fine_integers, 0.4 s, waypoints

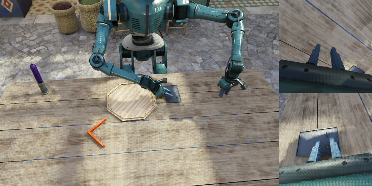R 405 122 43, -7 76 -64, 100 10 1, 24. L 494 421 113, 0 0 -100, 34 -94 0, 30. Base. Camera 1289 -153 1064, -66 6 -75, 9 100 0
40508,12196,4266,-16021,-17738,-7560,2404,49377,42064,11289,30929,5461,-15,2994,0,0,0

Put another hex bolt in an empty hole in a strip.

40537,12077,1759,-16121,-17694,-7591,1104,49388,42055,11269,30929,5457,-20,2994,1,22,1
